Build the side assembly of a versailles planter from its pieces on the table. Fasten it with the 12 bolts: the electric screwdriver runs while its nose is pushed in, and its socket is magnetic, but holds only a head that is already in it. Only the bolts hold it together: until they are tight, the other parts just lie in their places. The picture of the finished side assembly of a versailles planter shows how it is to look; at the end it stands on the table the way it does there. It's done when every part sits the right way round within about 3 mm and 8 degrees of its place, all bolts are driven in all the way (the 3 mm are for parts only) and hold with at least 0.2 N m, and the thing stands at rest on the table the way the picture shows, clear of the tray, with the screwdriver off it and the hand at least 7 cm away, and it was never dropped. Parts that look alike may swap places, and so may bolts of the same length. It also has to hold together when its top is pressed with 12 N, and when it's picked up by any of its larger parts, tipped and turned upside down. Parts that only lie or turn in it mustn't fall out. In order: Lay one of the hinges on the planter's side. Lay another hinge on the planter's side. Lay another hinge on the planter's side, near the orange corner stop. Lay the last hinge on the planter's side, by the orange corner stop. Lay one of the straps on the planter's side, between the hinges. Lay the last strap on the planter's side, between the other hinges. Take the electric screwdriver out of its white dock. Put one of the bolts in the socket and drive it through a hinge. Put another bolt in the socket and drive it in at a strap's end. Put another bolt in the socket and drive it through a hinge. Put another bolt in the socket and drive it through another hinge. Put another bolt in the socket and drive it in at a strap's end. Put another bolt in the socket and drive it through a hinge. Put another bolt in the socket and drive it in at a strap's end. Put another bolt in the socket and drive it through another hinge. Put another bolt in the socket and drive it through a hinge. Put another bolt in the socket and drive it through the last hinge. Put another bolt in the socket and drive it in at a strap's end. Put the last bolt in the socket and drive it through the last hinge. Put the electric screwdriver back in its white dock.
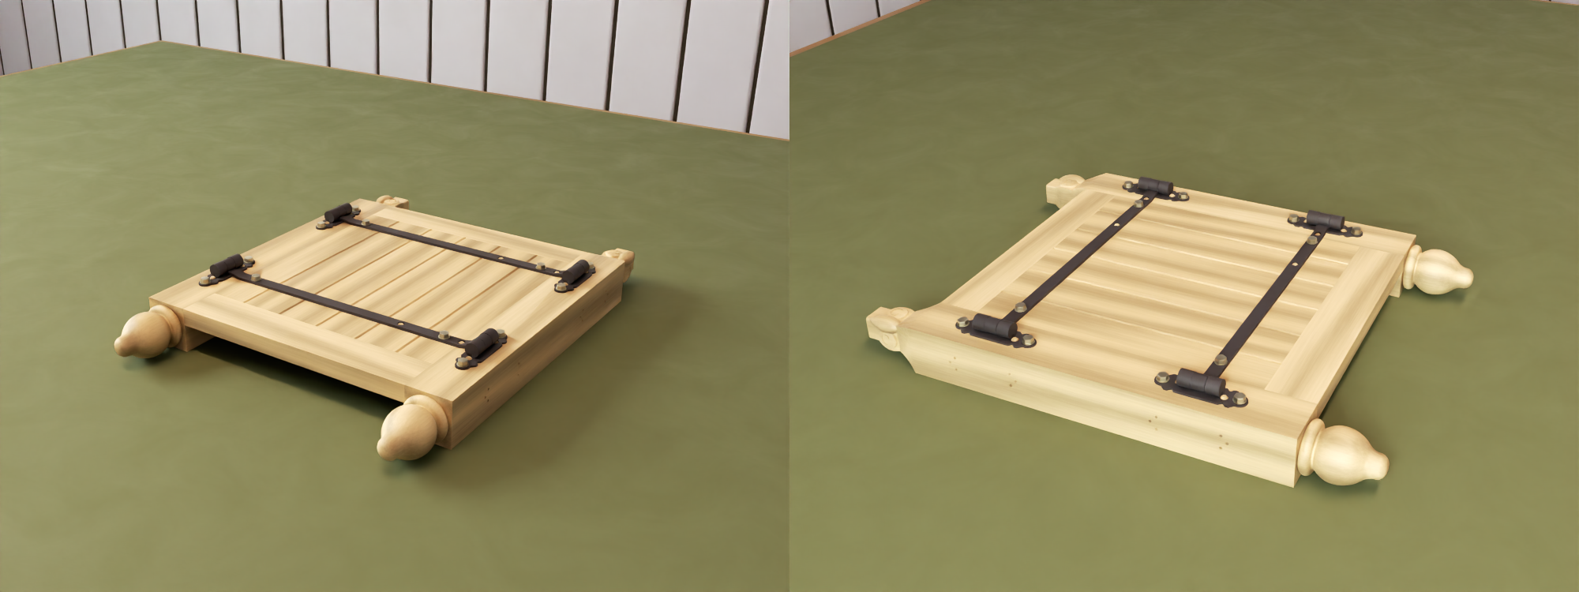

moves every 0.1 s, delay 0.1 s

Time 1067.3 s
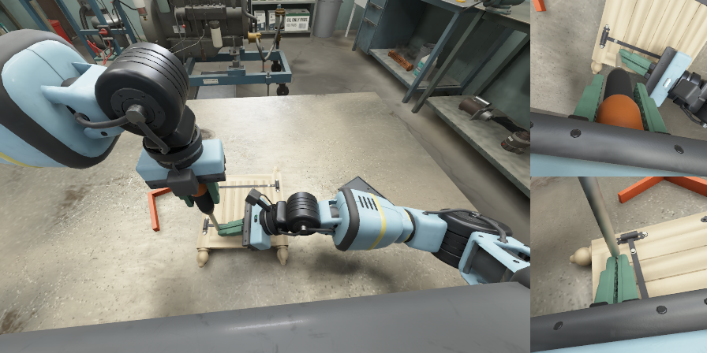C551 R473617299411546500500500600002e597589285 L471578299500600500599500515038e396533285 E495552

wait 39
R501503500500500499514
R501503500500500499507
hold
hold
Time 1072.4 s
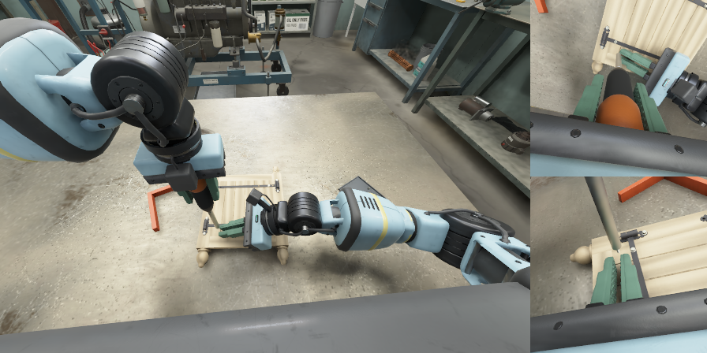C551 R474616299411547500500500600007e598589285 L471576301499600500599501515038e397531284 E495552

R531479501499501500500 L488497533
R535483501495502498500 L486503538
R536485504491504496500 L486502539
R536493505484507493500e525477495 L486503535
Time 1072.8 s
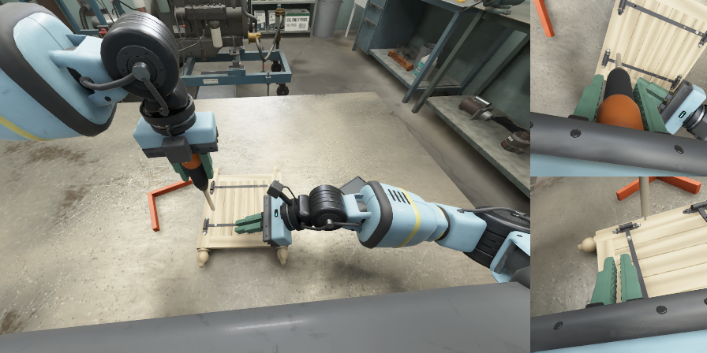C551 R486610299412548500502503600007e609582282 L466575314499600499599501515038e396531284 E495552

R536499505479510490500 L488504530
R536503507476512489500 L492504521
R536504509475514488500 L496503513
R536503510476515487500 L499501505
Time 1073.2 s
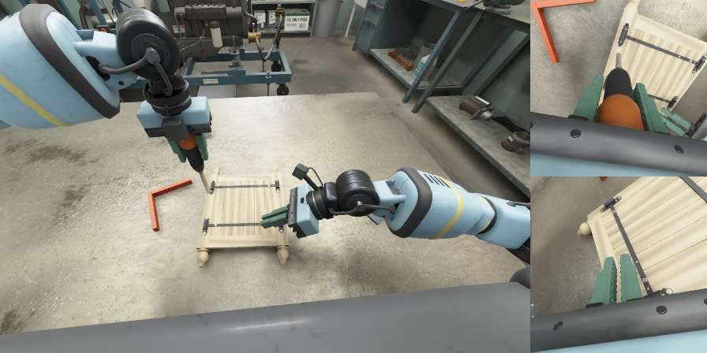C551 R502608302419559497519531593007e620573279 L461577327499600500599501515038e397532285 E495552

R537503510477516487500
R537504510479517487500
R536504511479518486500e510483497
R536505510480518486500
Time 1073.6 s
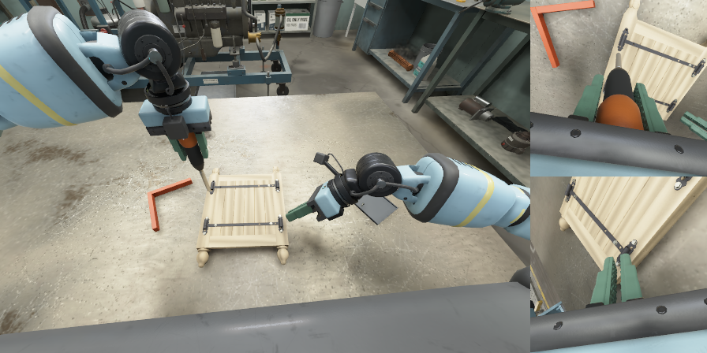C551 R518609306431572492548554570007e625566276 L461577328499600500599501515038e398533285 E495552

R536505509481519486500
R537504508482520485500
R536502509483521485500 L500499500
R536504510484522484500
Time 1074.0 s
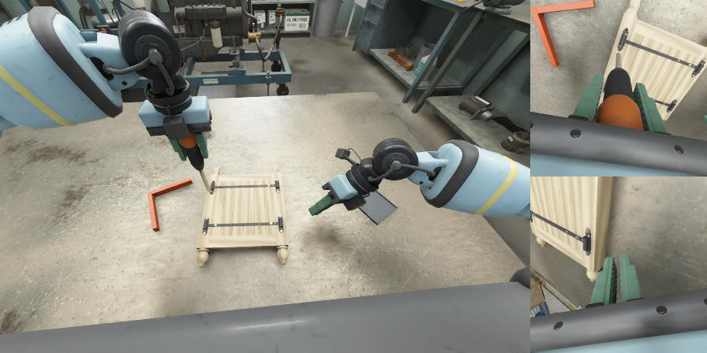C551 R534611310445582488576556534007e629560275 L461577328499600500599501515038e398533285 E495552

R536505511485522484500
R536504510486522484500
R536502509487523484500
R536503509489524483500e502489501
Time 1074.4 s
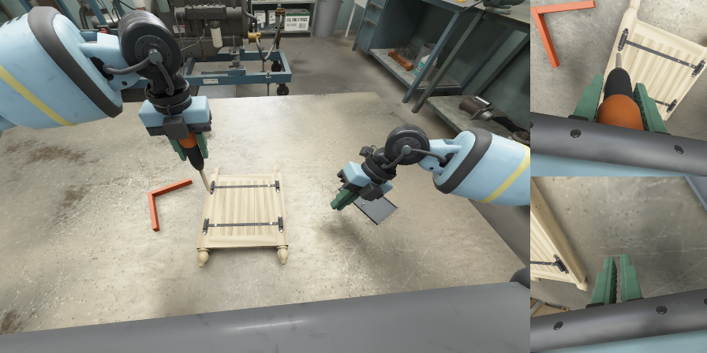C551 R550612315461590484592539493007e631556274 L461577328499600500599501515038e398533285 E495552

R536504509490524483500
R535503509492523484500
R531503508493520486500
R522505505495515489500
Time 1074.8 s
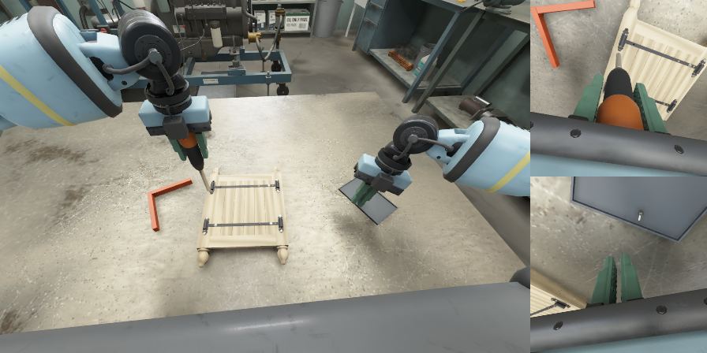C551 R566614319477595481589512456007e631553274 L461577328499600500599501515038e398533285 E495552

R513506503498509493500
R506506501
R502505500
R500503500500500500500
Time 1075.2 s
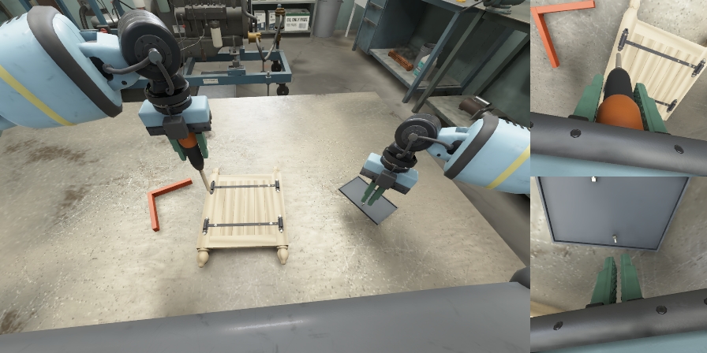C551 R572616321485597479581500442007e631553274 L461577328499600500599501515038e398533285 E495552

hold
hold
hold
hold
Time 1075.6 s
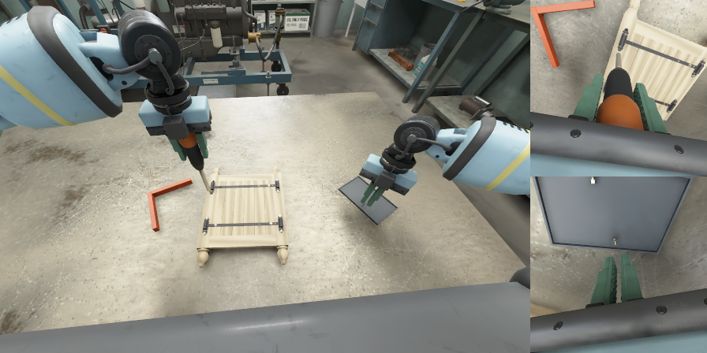C551 R572617321485597479581500442007e631553274 L461577328499600500599501515038e398533285 E495552

hold
hold
hold
hold
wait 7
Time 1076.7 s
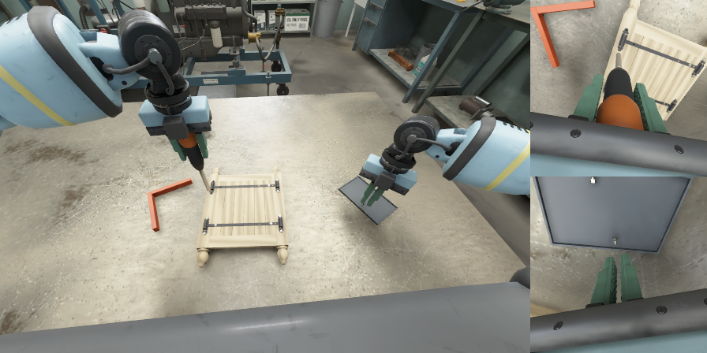C551 R572617321485597479581500442007e631553274 L461577328499600500599501515038e398533285 E495552

hold
hold
hold
hold
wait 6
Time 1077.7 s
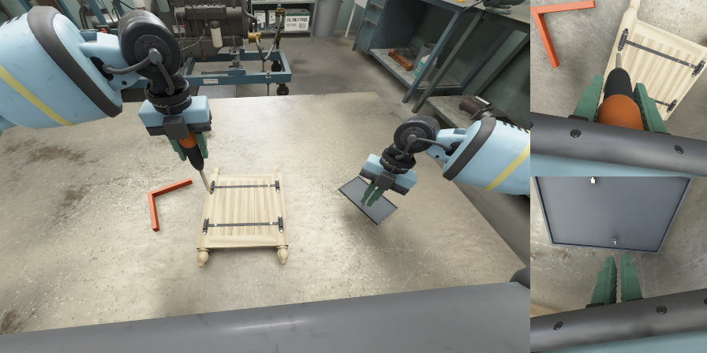C551 R572617321485597479581500442007e631553274 L461577328499600500599501515038e398533285 E495552

hold
hold
hold
hold
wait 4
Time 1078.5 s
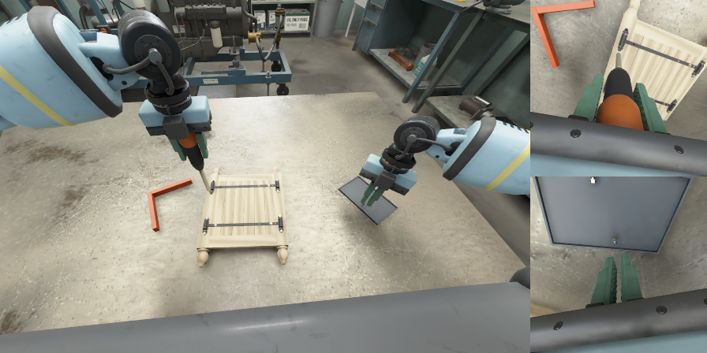C551 R572617321485597479581500442007e631553274 L461577328499600500599501515038e398533285 E495552

hold
hold
hold
hold
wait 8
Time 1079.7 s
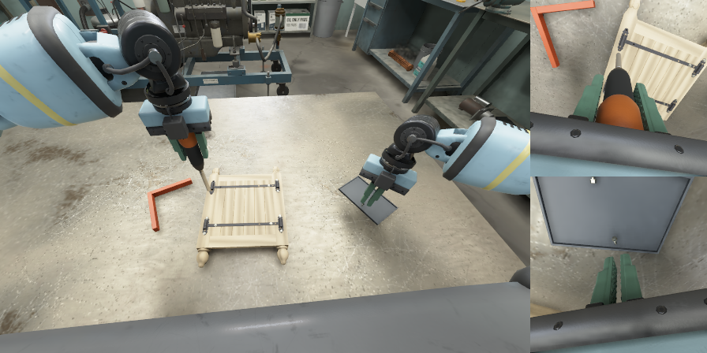C551 R572617321485597479581500442007e631553274 L461577328499600500599501515038e398533285 E495552

hold
hold
hold
hold
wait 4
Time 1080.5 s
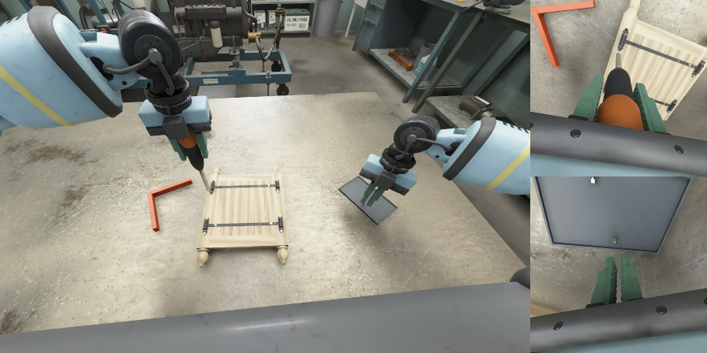C551 R572617321485597479581500442007e631553274 L461577328499600500599501515038e398533285 E495552

hold
hold
hold
hold
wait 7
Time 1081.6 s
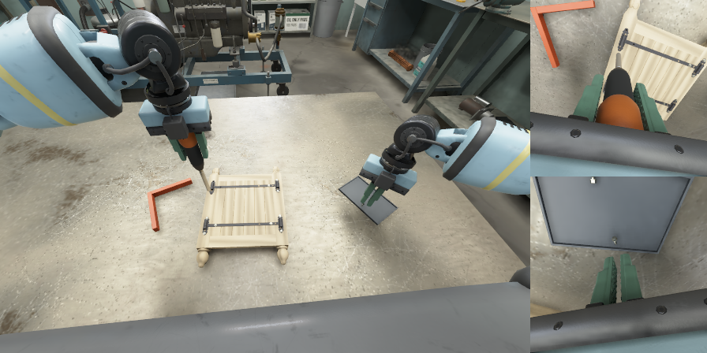C551 R572617321485597479581500442007e631553274 L461577328499600500599501515038e398533285 E495552

hold
hold
hold
hold
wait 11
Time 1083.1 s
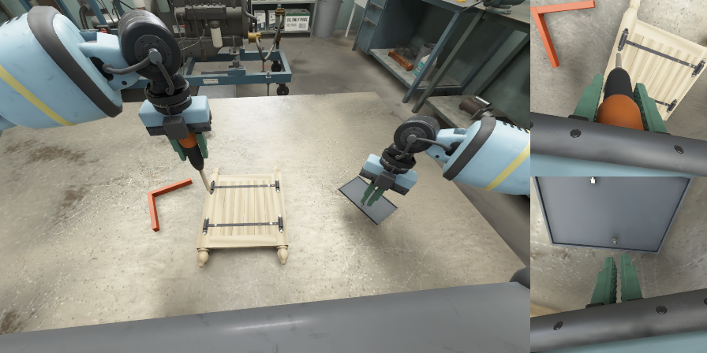C551 R572617321485597479581500442007e631553274 L461577328499600500599501515038e398533285 E495552

hold
hold
hold
hold
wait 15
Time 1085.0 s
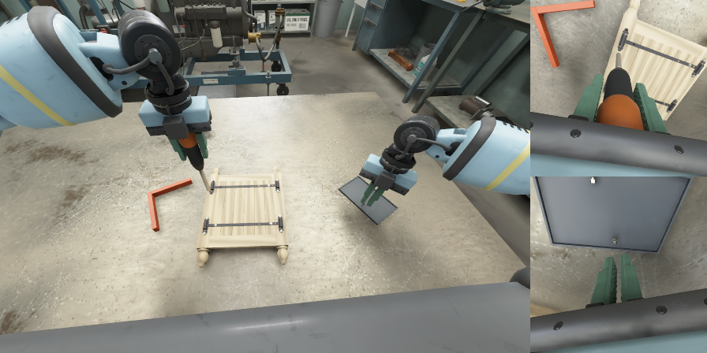C551 R572617321485597479581500442007e631553274 L461577328499600500599501515038e398533285 E495552

hold
hold
hold
hold
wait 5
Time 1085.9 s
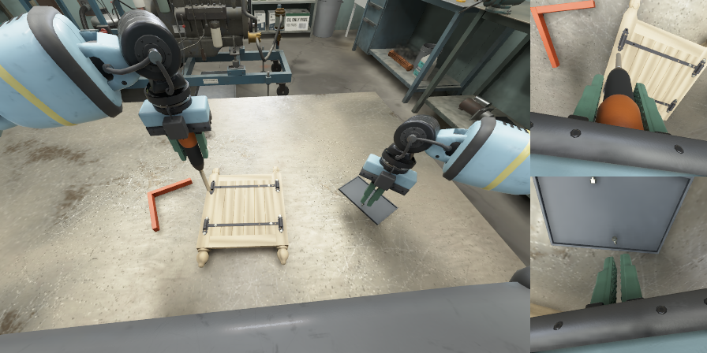C551 R572617321485597479581500442007e631553274 L461577328499600500599501515038e398533285 E495552

hold
hold
hold
hold
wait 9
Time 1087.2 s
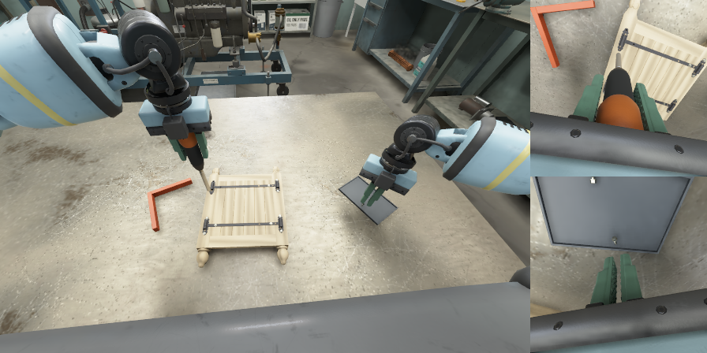C551 R572617321485597479581500442007e631553274 L461577328499600500599501515038e398533285 E495552

hold
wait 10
R500500500500500500503
R500504500500501500503 L500502501
R500509500500503500497 L500505503
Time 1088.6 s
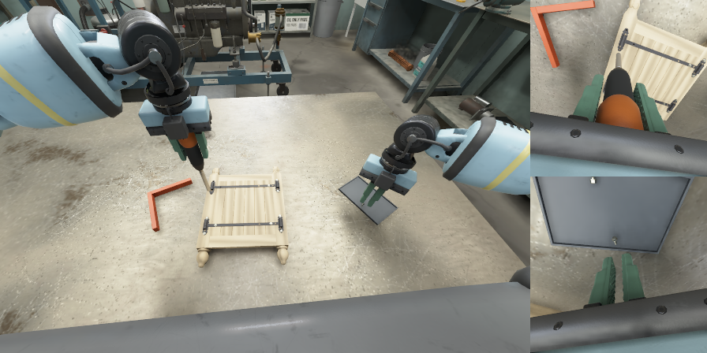C551 R572617321485597479581500442010e631553274 L461577328499600500599501515038e398533285 E495552

R500512500500504500500 L500507504
R500513501500503500500 L501506504
R501510502500502500500 L501505502
R502506502 L500503501
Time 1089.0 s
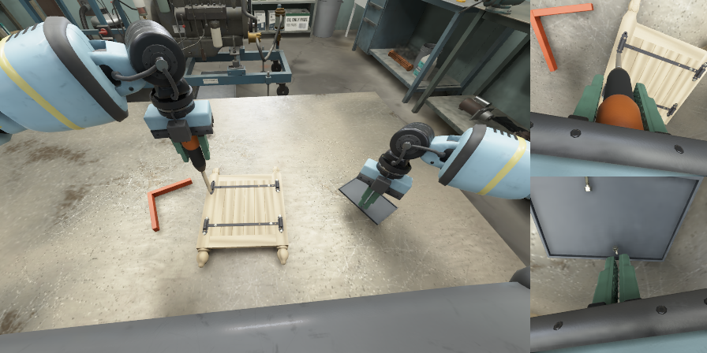C551 R572622321484597480578500438005e631555274 L461581330499600500599501515038e398534286 E495552

R502502503 L500501500
R502499504 L500501500
R502499505
R503500505
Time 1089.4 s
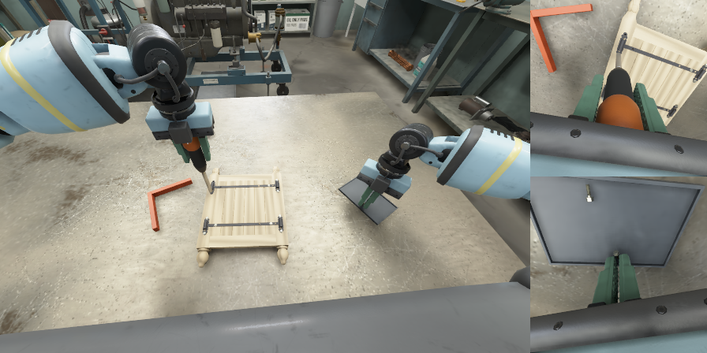C551 R573623323484597480578500438005e630555275 L461581330499600500599501515038e398535286 E495552

hold
R501500501500500500504
R500500500
R499500499
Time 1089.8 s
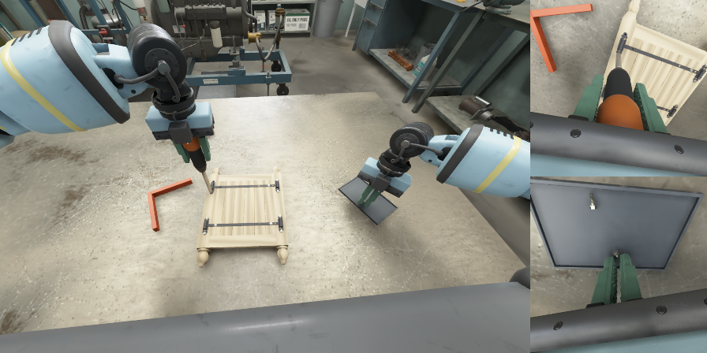C551 R574623324484597480578500437007e630555275 L461581330499600500599501515038e398535286 E495552

R499500498
R499501498
R500502498
R501504499
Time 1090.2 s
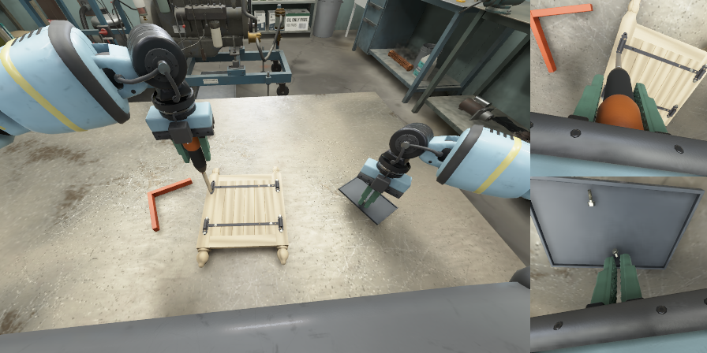C551 R574623323484597480578500438007e630555275 L461581330499600500599501515038e398535286 E495552

R501504500
R500503501
hold
L500501500
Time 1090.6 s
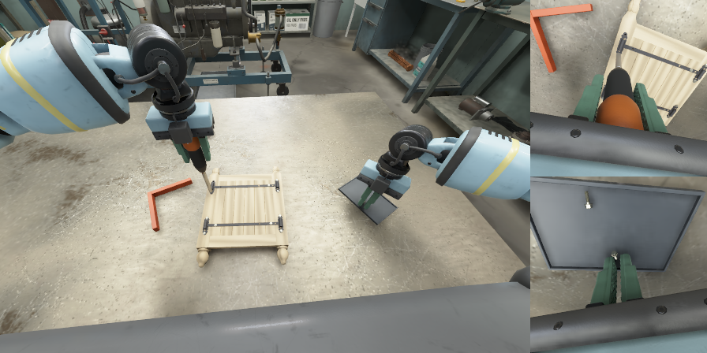C551 R574624323484597480578500437007e630556275 L461581330499600500599501515038e398535286 E495552

hold
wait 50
L500500500
L500500499
hold
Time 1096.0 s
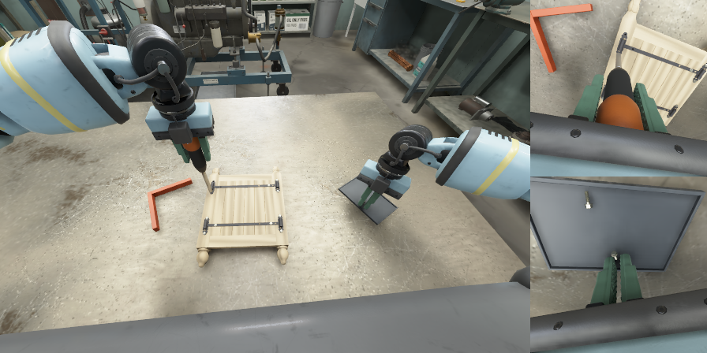C551 R574624323484597480578500437007e630556275 L461581330499600500599501515038e398535286 E495552

hold
L500499499
hold
L500499499
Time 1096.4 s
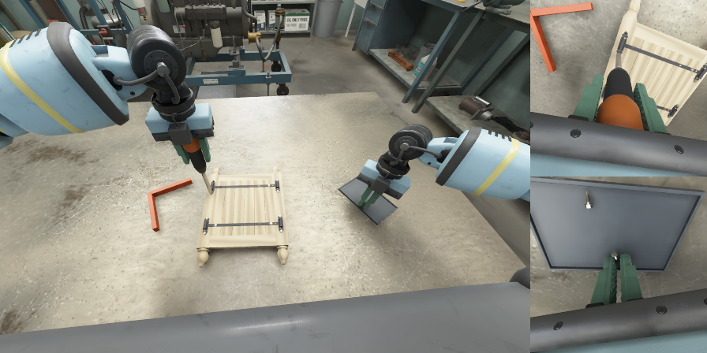C551 R574624323484597480578500437007e630556275 L461582330499600500599501515038e398535286 E495552

L500499499499500500500
hold
hold
L501500500
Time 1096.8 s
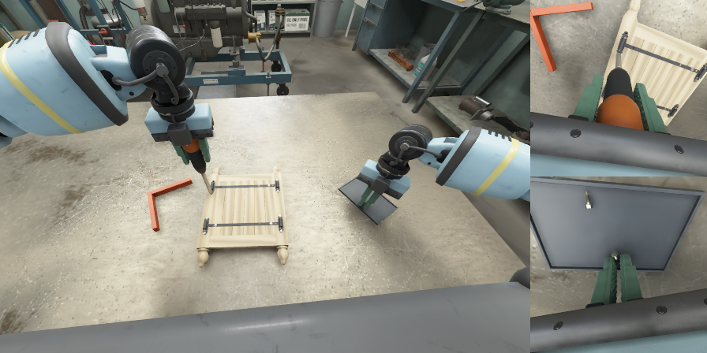C551 R574624323484597480578500437007e630556275 L461582329499600500599501515038e398535286 E495552

L501500501
hold
L500500501
hold
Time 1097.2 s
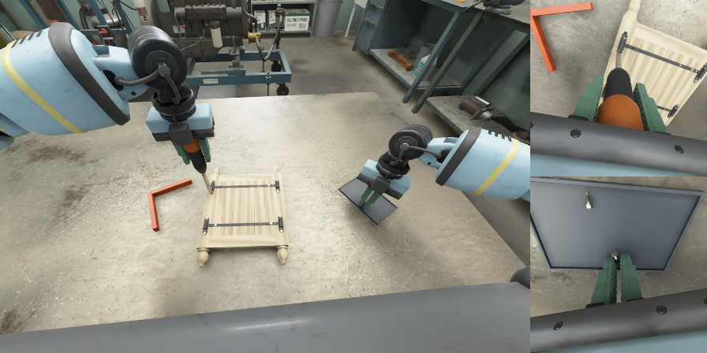C551 R574624323484597480578500437007e630556275 L461582330499600500599501515038e398535286 E495552

hold
hold
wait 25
R500502501500500500503
R500502501500500500503
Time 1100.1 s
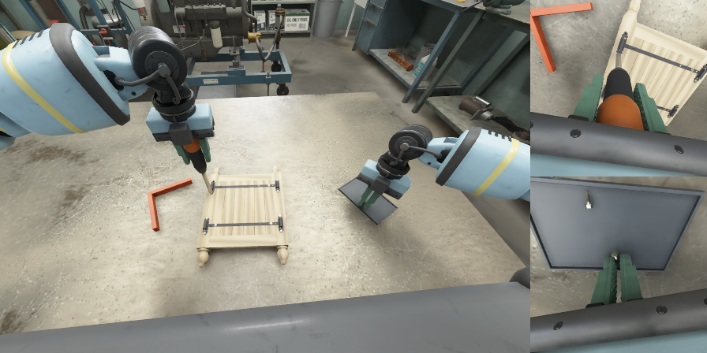C551 R574624323484597480578500437008e630556275 L461582330499600500599501515038e398535286 E495552

R500502500500500500497
hold
R500502500500500500495
hold
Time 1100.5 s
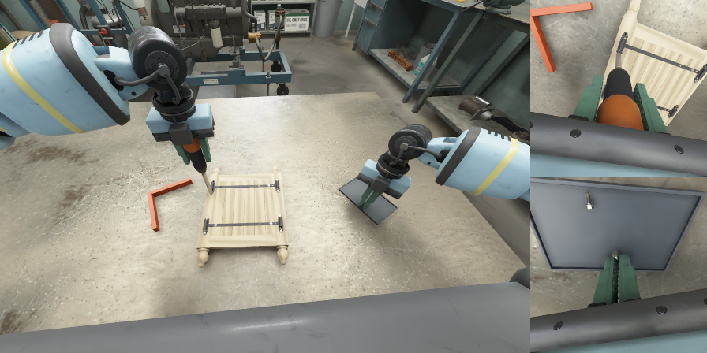C551 R574624323484597480578500437002e630556275 L461582330499600500599501515038e398535286 E495552

hold
hold
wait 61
R500501500
R500497500
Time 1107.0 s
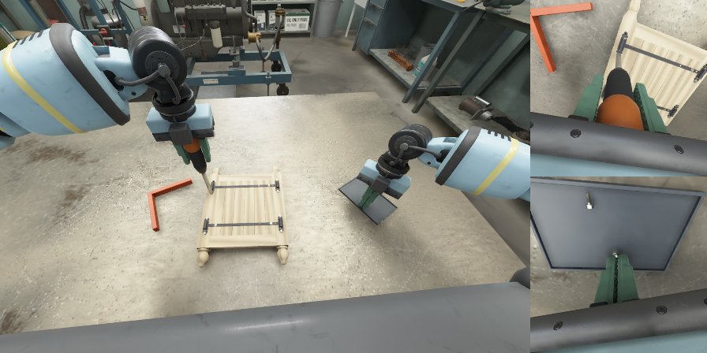C551 R574624323484597480578500437002e630556275 L461582330499600500599501515038e398535286 E495552

R499492500 L500500500
R495485500502497502500 L500502501
R489482501503493505500 L500505501
R479486502506487509500 L500506500
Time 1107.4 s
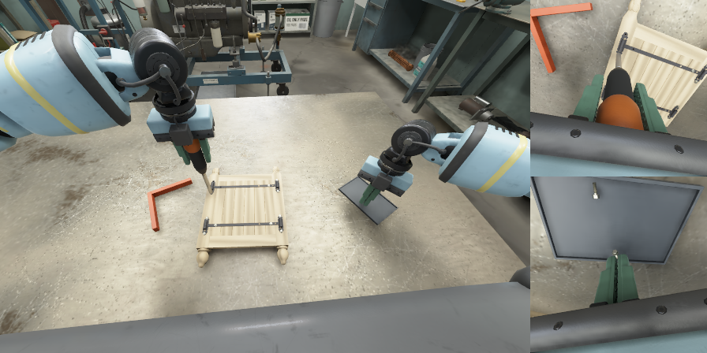C551 R572620323482597481580503440002e631555275 L461583330499600499599501515038e398535286 E495552

R469491502509482513500e498499502 L500508500
R463494501511479515500 L500509500
R460494501513478515500 L501510500
R459496502514478514500 L501510500
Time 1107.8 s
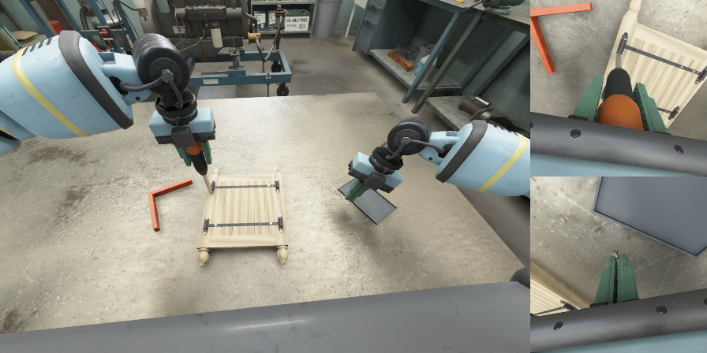C551 R559616324468594488591526467002e630555276 L461584330499600500599501515038e398536286 E495552

R459496504516478514500
R459496502516478514500
R460495502518479513500
R461495503519480512500 L500510500
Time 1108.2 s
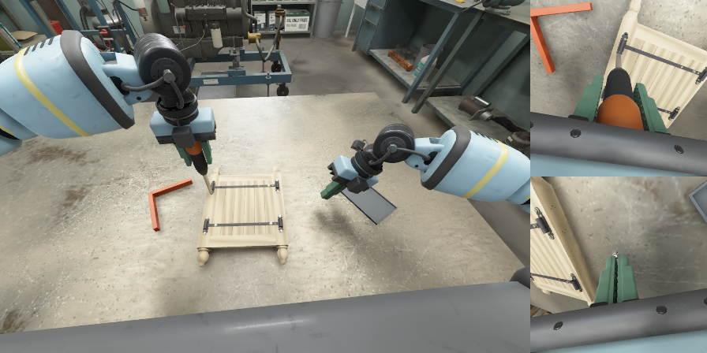C551 R541614324452588496587548507002e627559278 L461584330498600500599502515038e399536287 E495552

R461494504520481512500e492508506
R460493503521481511500
R460493501521482511500
R459494502522483510500
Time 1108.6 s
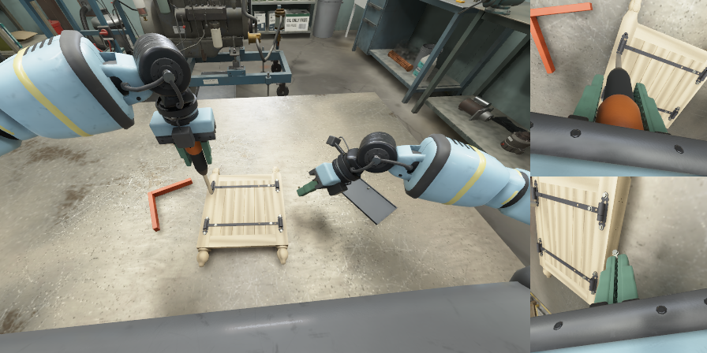C551 R523611325437578505570553547002e623563281 L461584330498600500599502515038e399536287 E495552

R459495503524484509500
R461495502525484509500
R463495502525485508500e486511507
R463495502526487507500
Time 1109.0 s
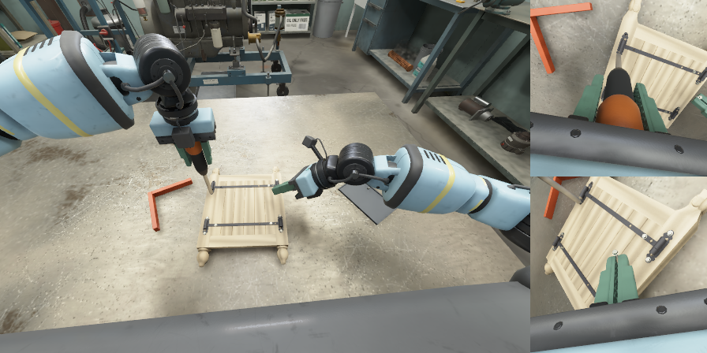C551 R506609326425564514547538580002e617570284 L461584330499600500599501515038e399536287 E495552

R462496502526488507500
R464497502523490506500
R466500503519492504500
R467506504512495503500e475512509
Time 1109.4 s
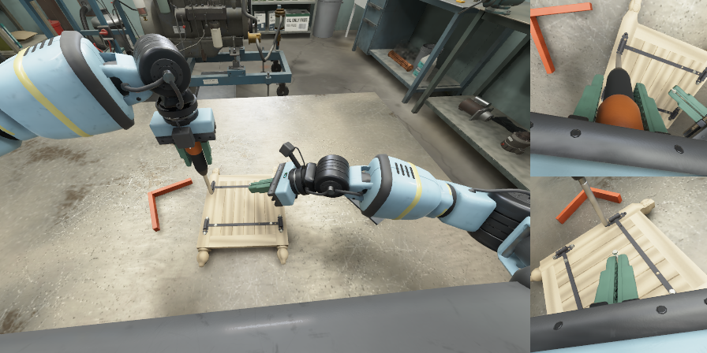C551 R490607326416550522529508595002e609575287 L461585330499600500599501515038e399536286 E495552

R470511507506498501500
R473513508
R476515507
R481513505
